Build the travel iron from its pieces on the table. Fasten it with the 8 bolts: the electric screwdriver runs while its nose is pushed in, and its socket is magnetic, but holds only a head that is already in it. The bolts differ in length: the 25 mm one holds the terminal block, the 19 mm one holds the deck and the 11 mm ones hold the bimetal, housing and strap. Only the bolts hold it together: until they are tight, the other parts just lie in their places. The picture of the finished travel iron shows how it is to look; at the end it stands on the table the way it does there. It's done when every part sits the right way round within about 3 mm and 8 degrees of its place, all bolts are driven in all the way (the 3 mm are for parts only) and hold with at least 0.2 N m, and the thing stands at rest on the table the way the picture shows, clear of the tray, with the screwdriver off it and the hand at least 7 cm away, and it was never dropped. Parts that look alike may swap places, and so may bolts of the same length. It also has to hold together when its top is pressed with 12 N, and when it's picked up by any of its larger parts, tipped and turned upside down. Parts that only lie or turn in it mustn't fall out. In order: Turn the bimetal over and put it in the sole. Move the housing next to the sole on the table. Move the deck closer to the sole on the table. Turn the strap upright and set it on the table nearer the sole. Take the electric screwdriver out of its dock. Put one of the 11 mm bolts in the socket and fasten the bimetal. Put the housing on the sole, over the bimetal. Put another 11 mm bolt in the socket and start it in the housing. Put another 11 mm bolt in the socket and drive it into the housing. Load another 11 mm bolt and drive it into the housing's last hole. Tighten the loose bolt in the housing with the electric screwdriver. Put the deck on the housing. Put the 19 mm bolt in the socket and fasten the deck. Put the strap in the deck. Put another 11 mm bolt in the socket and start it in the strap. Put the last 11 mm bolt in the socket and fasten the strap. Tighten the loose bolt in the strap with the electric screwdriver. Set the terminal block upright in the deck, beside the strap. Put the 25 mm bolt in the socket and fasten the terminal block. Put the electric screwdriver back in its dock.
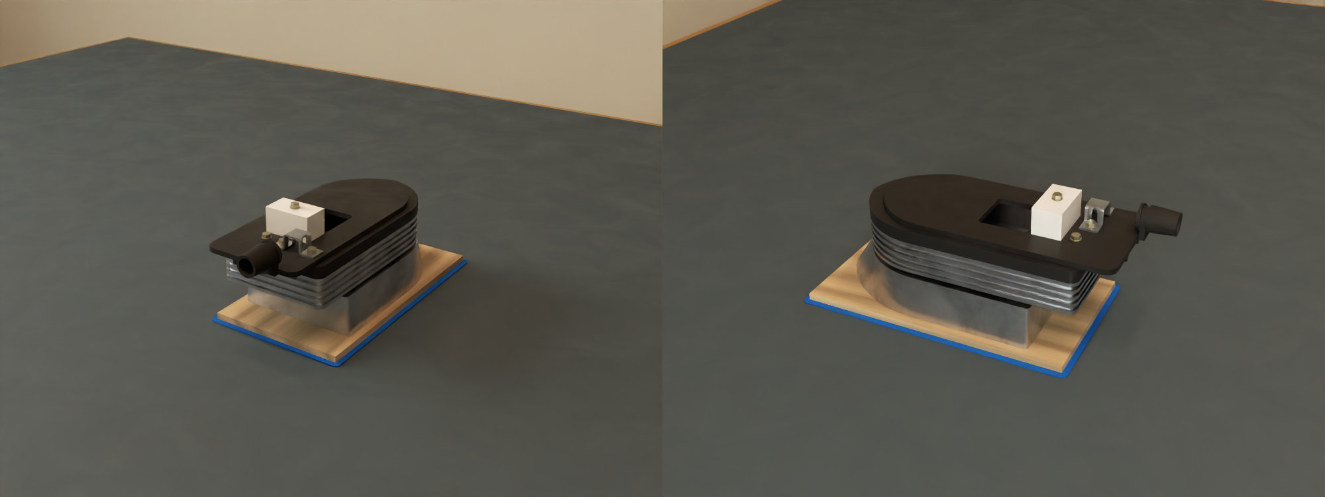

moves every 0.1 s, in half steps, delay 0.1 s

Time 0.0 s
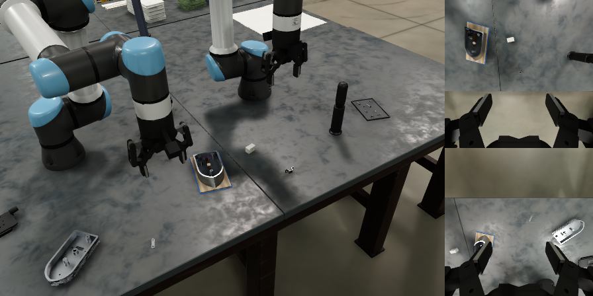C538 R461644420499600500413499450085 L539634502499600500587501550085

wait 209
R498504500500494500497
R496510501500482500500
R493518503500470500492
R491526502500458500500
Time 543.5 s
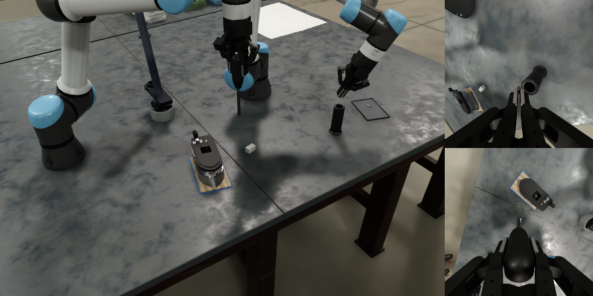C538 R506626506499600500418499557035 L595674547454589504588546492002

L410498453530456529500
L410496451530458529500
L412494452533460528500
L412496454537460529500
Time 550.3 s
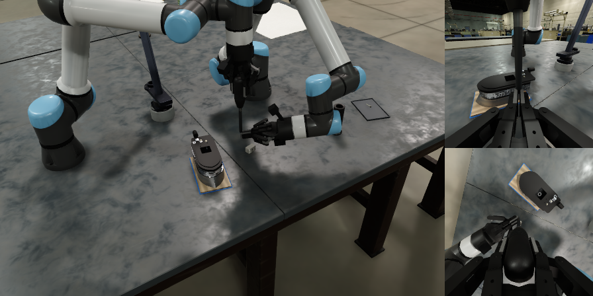C538 R507644508498600500417498556035 L510687508402518508508500600002

R500500502500452498500
R500500502500440498500
R500498498500438498500
R500498498500438498500
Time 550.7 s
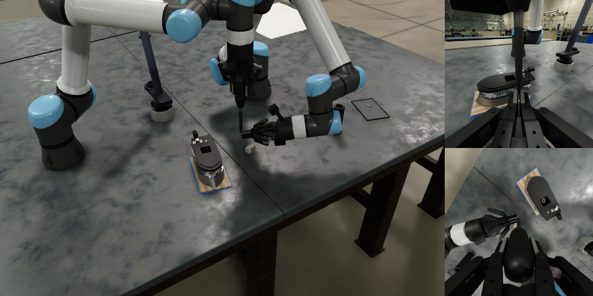C538 R507645508498600499402498521035 L510687508402518508508500600002

R500500498500438498500
R502500498500436498500
R502500498500436500500
R502500500498436498500
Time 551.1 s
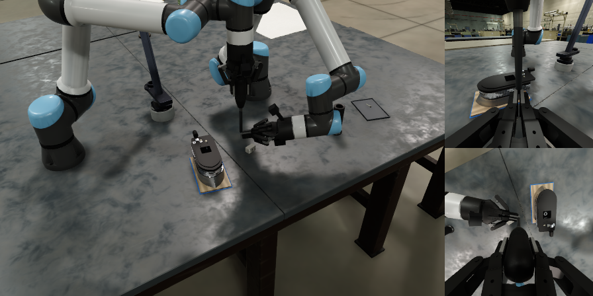C538 R508645508498600500404498473035 L510687508402518508508500600002

R500498500498436498500
R500498498500440498500
R502500498500446498500
R502500500498464498500
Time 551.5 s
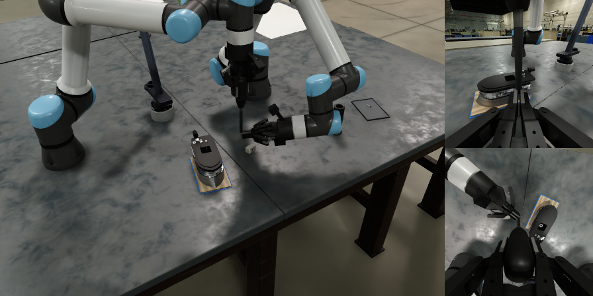C538 R508645507499600500427499432035 L510687508402518508508500600002

R500502500498494498500
R500502500498514498500
hold
R502500500
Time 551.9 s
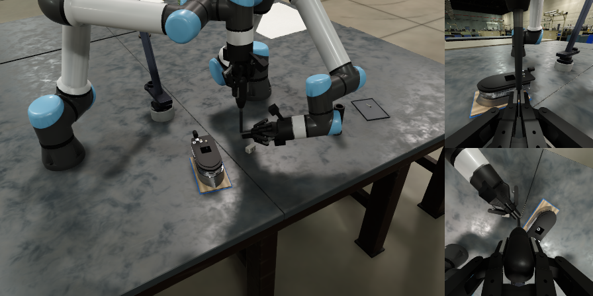C538 R508645508499600500430499428035 L510687508402518508508500600002

hold
hold
hold
hold
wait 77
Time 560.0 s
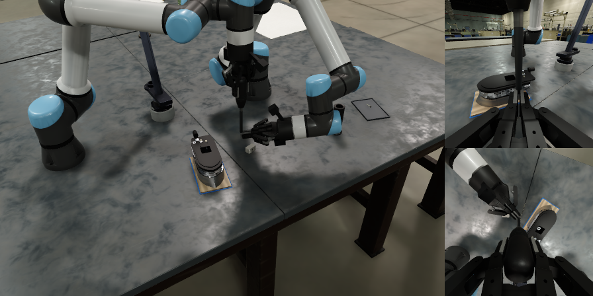C538 R508645508499600499430499429035 L510687508402518508508500600002

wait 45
L500500500500500500514
L500500500500500500510
hold
hold
hold
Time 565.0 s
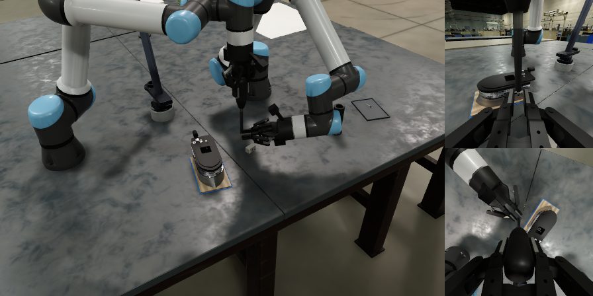C538 R508645508499600499430499429035 L510687508402518508508500600016

hold
R498494500 L504500499
R498478502 L521496499
R491466502 L539494499498500500504
R470472504 L551494499495500495500
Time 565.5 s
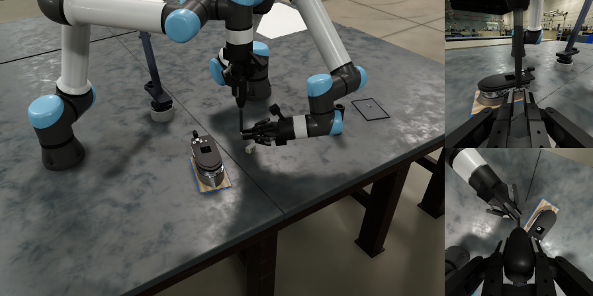C538 R508643508500600499430499429035 L512686508402518508508500600016

R447488507 L549496503491500486500
R426496510 L526502510481500473500
R413500513 L502510517474500461503
R407504514 L487510522469502454500
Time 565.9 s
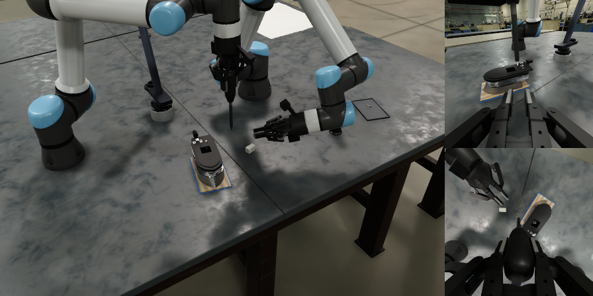C538 R494640510500600499430499429035 L521686509406533505509510599024

R405506514 L483508523468504450503
R409508512 L485508523470506450500
R417514512 L487510522470506450504
R443528510500502502500 L487510522471508448500
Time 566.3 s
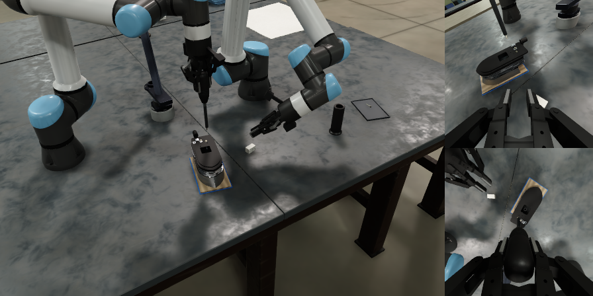C538 R476642512500600499430500429035 L519688513420560499518526595026

R466538505 L487508522471510446503
R484540500 L489508522473510447500
R494530499 L489508522474510449504
R500514500 L488508524477512448500
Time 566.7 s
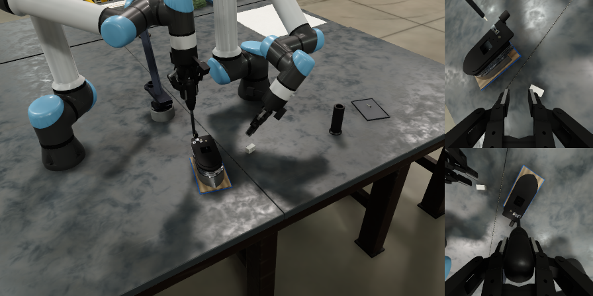C538 R467650513499600499429499430035 L516690518447584488536535586032

L487510524479512446503
L487510524481514447500
L488510524482514445503
L491508523484514445500
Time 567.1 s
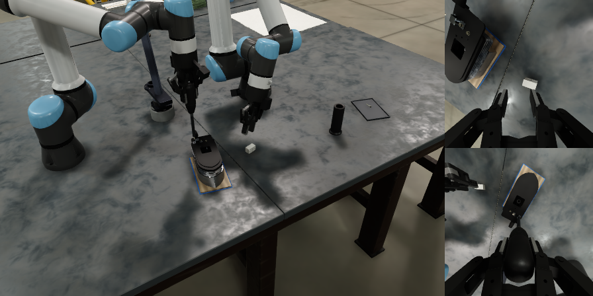C538 R467651513499600499429499430035 L514692523481596477557530576038

L489508522485514447504
L489512520489512448500
L492518517490512453500
L499536504493508466500
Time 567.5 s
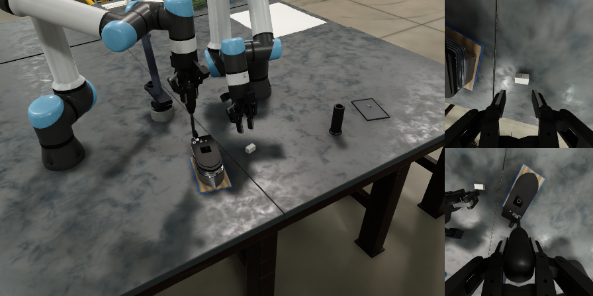C538 R467651513499600499429499430035 L512694528516593467573511567045

L506550491496504481500
L507550489500502492500
L504538491
L501518494
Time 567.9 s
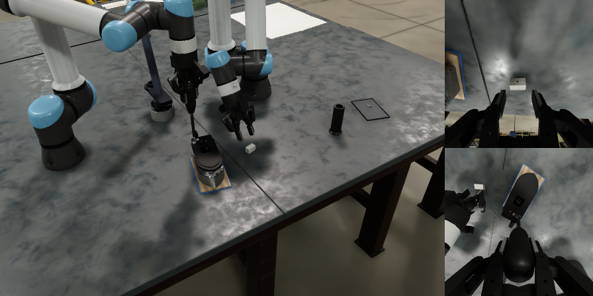C538 R467651513499600499429499430035 L512703527530588463577500564045

L500506498
hold
hold
hold
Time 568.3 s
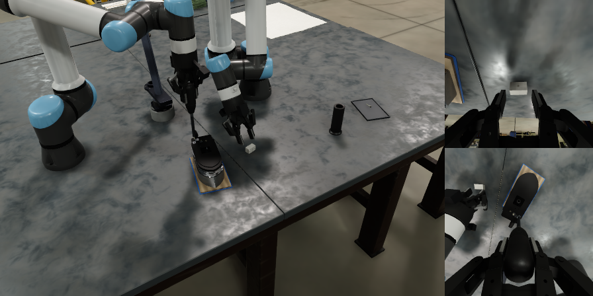C538 R467651513499600499429499430035 L512705526530588463577500564045

hold
hold
hold
hold
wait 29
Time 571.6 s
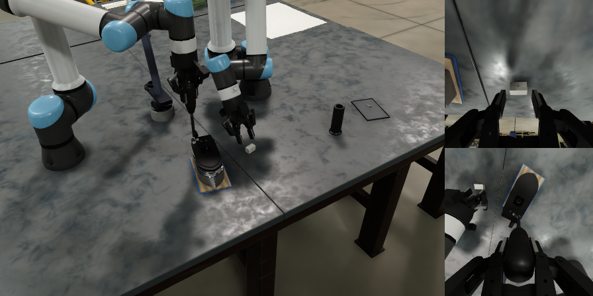C538 R467651513499600499429499430035 L512705526530588463577500564045

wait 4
R498502500
R498506500
R498508500
R498508500
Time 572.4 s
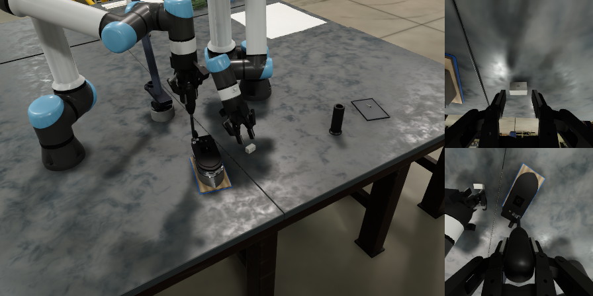C538 R467652513499600499429499430035 L512705526530588463577500564045

R498508500
R498508502
R500508502
R502506500
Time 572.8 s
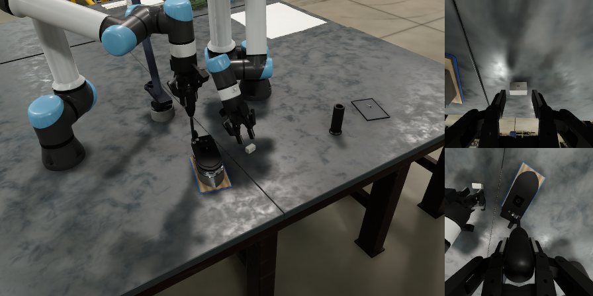C538 R466655513499600499429499430035 L512705526530588463577500564045

R500506498
R500498500
hold
hold
